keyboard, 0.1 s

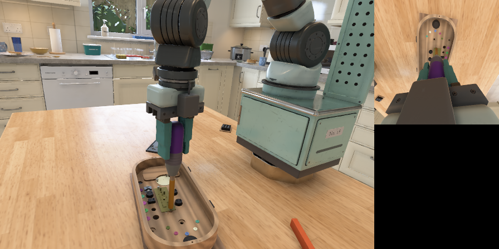R -13 198 397, 0 100 0, -79 0 -61, 34. Camera 370, 2 35 94, 100 -7 0

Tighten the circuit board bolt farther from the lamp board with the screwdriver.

> f1 e2 x34
